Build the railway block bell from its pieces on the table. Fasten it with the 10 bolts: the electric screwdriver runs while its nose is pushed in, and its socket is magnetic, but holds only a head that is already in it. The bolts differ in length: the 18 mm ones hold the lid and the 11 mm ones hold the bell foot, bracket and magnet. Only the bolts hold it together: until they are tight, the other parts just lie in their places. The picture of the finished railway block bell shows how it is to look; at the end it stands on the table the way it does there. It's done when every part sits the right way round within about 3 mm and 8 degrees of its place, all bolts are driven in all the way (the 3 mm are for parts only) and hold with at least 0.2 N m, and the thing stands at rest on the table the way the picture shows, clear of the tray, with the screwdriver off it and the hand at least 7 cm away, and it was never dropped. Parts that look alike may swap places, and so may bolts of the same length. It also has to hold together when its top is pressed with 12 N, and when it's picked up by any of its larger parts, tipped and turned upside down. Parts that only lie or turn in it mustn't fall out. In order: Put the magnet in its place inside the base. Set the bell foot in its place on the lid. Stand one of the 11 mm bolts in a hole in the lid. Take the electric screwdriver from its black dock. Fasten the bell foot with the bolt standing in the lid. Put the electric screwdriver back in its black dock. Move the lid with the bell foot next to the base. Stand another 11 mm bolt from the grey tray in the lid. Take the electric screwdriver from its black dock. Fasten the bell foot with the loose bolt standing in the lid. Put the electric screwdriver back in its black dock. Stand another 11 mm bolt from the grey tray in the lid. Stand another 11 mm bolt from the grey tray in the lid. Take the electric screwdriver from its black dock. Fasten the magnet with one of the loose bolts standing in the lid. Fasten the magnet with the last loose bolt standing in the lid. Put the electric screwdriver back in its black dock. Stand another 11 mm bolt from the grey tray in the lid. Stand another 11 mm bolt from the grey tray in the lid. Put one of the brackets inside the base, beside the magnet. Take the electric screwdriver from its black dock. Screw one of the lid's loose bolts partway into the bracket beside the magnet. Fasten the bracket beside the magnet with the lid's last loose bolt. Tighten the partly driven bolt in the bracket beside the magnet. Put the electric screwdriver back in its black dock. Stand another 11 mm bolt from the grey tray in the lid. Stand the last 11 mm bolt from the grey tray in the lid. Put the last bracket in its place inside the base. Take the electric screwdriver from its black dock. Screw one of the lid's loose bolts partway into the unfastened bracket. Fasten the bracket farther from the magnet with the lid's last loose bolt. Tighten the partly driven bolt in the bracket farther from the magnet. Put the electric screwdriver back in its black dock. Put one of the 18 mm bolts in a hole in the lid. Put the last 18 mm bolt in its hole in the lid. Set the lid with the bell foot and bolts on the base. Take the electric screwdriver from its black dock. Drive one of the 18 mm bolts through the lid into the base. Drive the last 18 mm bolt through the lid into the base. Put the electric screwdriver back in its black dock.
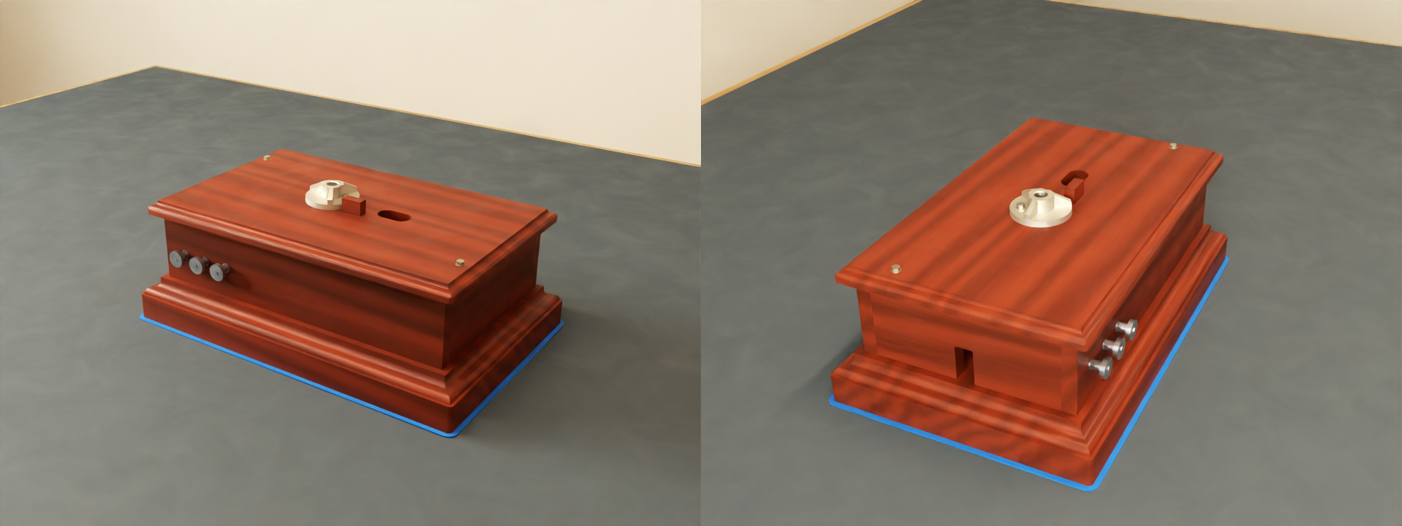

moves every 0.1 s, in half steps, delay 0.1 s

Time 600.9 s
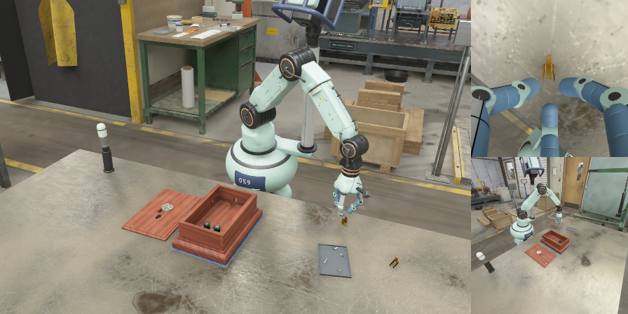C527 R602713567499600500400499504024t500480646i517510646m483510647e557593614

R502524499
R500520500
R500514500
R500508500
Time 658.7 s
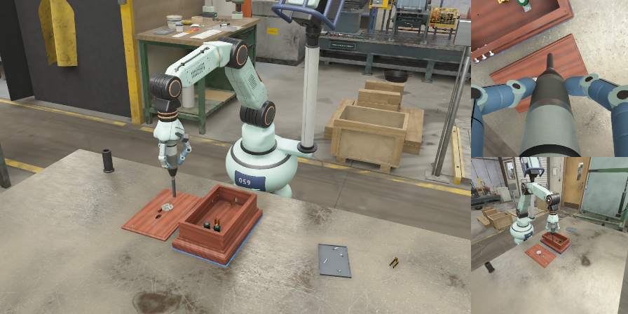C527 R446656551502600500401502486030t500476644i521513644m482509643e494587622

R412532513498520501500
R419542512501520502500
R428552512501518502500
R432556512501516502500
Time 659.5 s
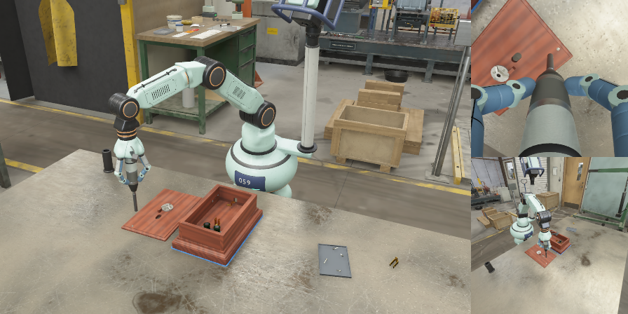C527 R415677556502600499401502511030t500476644i521512644m482509643e475604617

R484528504499506503500
R494516501
R500506500
hold
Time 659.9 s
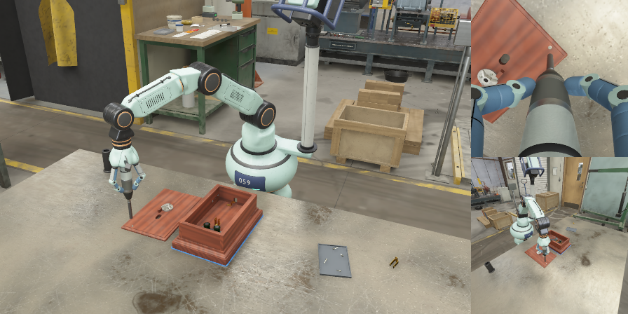C527 R412683556501600499401501514030t500476644i521512644m482509643e474606616

hold
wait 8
R500498500i480488489
R501504497
R504512494
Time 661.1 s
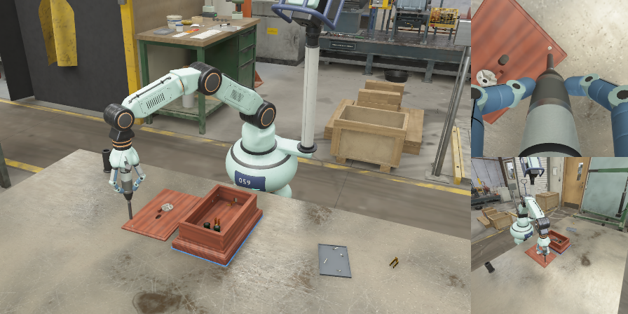C527 R412684556501600499401501514030t500476644i521513644m482509643e474606616

R505516493
R505516493
R502512495
R501508497
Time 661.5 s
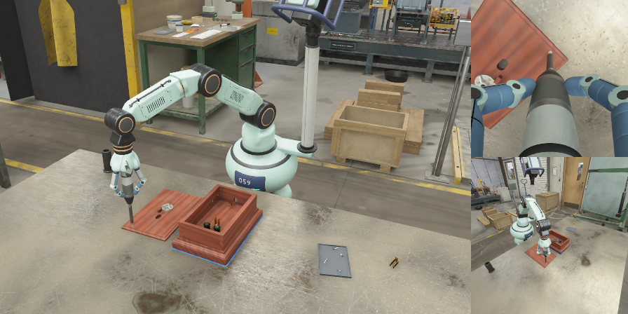C527 R413688555501600499401501514030t500476644i521513644m482509643e474608615

hold
R500500500
R500498500
hold
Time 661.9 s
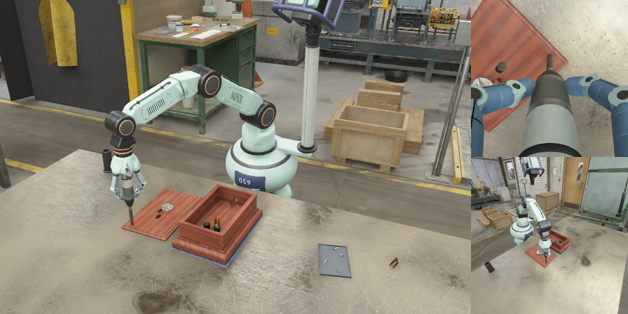C527 R413689555501600499401501514030t500476644i521513644m482509643e474608615

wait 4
R501498502
R503502501
R502508499
R500514500
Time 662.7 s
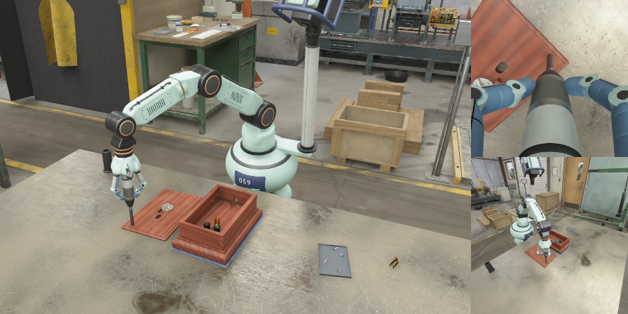C527 R413690555501600499401501514030t500476644i521513644m482509643e474608615

R500518500
R501518502
hold
R500510500
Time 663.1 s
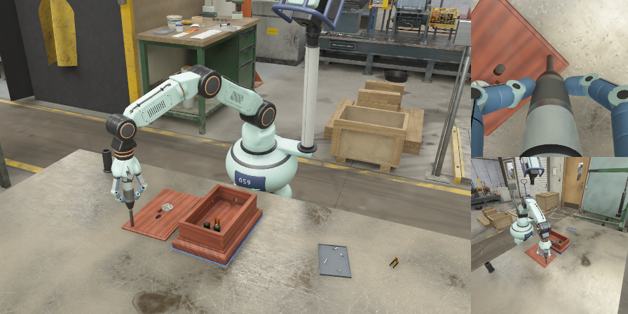C527 R413691555500600499401501514029t500477644i521512644m483510642e473608615

Rm515491492
hold
hold
Ri479489489
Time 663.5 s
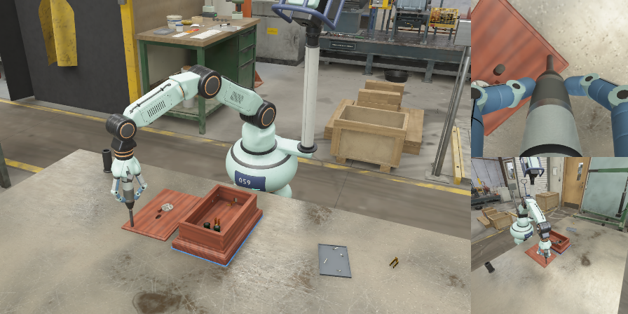C527 R413691555500600499401501514029t500476644i521512644m483509642e473609614

hold
hold
hold
hold
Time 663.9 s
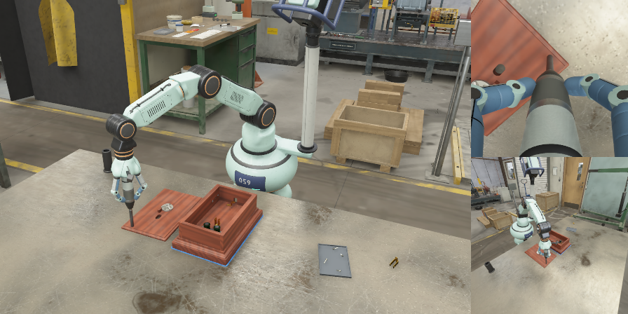C527 R413691555500600499401501514029t500476644i521513644m482509642e473609615

R501506502m515492492
R501498502
R499486503
R497476504
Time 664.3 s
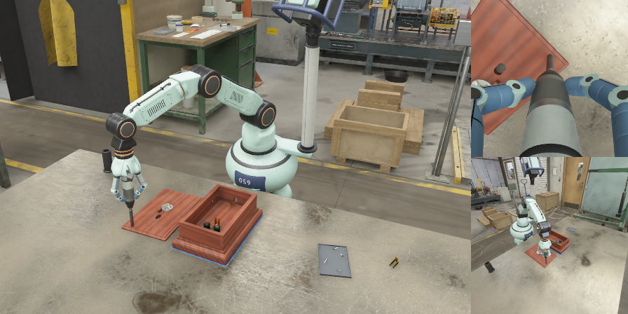C527 R413690555501600499401501514030t500476644i520513644m482509643e474608615

R497470504i480488489
R498472505m516492491
R500482504
R499490503i481487489
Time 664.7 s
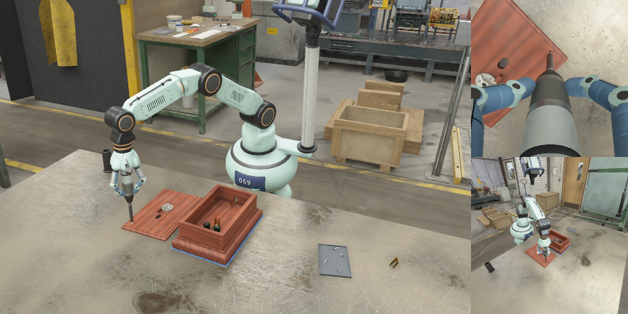C527 R413685556501600499401501514030t500476644i520513644m482509643e474606616

hold
hold
hold
hold
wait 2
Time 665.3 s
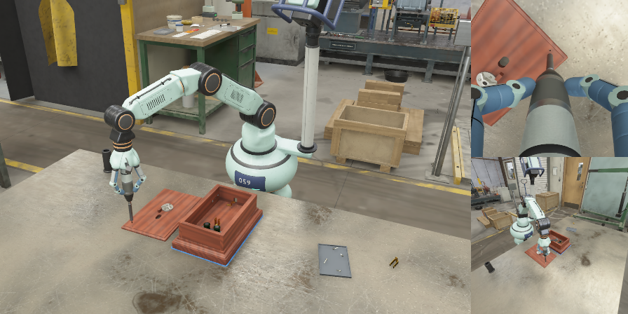C527 R413684556501600499401501514030t500476644i520513644m482509643e474606616

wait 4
R503492501
R506478499500498500500m516493491
R518462500500494500500
R534448501500492500500
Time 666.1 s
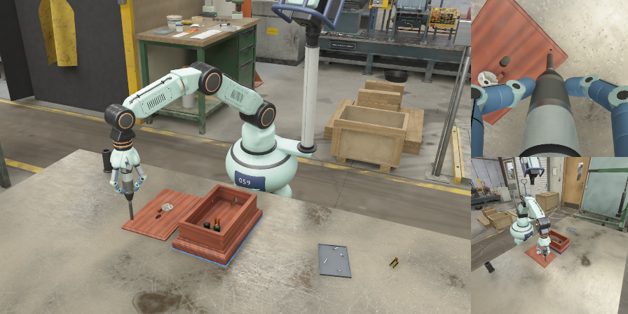C527 R414682556501600499401501513030t500476644i521513644m482509643e476604617

R551438499500488500500
R563434497500486500500
R571436498501486497500
R577438497501484497500
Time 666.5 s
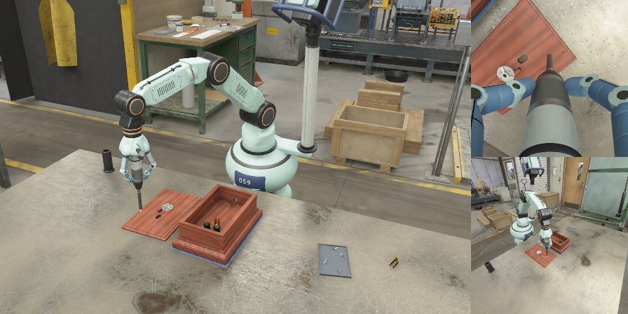C527 R426669555501600499400501504030t500476644i521513644m482509643e485594620

R579446496500482500500
R584456498500482500500i481487489
R589468498501480497500
R589484498501480497500
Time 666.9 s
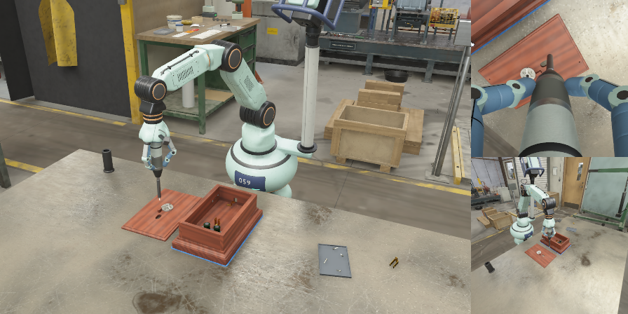C527 R444658555501600499401501490030t500476644i521513644m482509643e496584625

R589498495500480500500
R594508495500480500500
R594516495501482497500
R590526497501484497500
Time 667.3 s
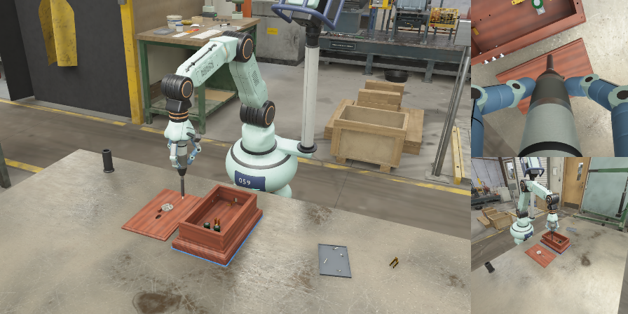C527 R464659554501600500403501475030t500476644i521513644m482509643e505579629

R588534496499484498500
R580536495499484498500
R566538498499486498500
R548538498499488498500
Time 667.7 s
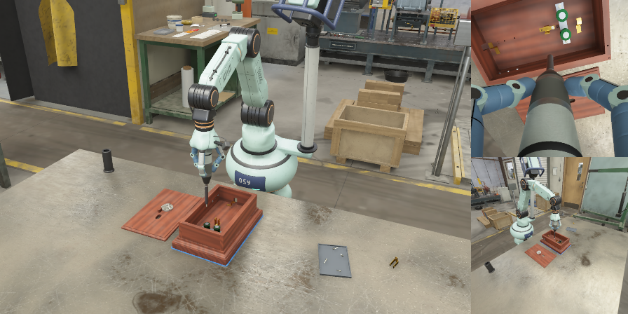C527 R483667553502600500407502463030t500476644i521513644m482509643e511577631

R530536501499492498500
R513534500
R504526500
R500510500
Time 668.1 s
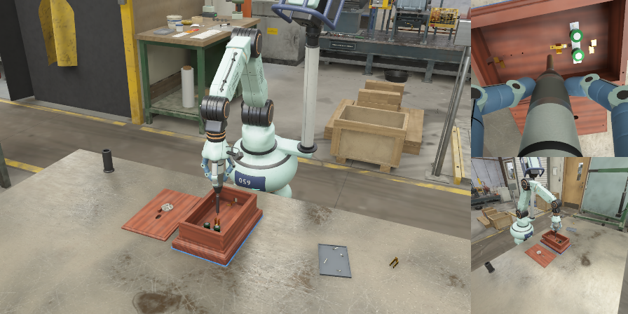C527 R488675553502600500409502459030t500476644i521513644m482509643e511578629

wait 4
Rm515492492
hold
hold
hold
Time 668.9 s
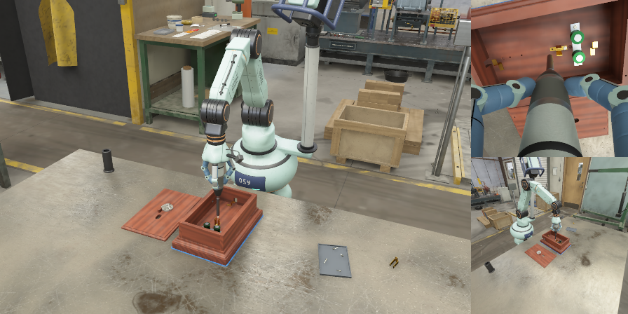C527 R488676553502600500409502459030t500476644i521513644m482509643e511578629

hold
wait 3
R501504497i480488489
R503512492
R504514491499500498500
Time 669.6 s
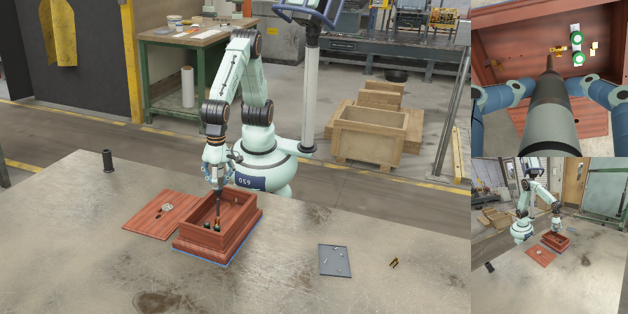C527 R488677552502600500409502459030t500476644i520513644m482509643e511578628

R504512494m516492491
R501508497
hold
hold
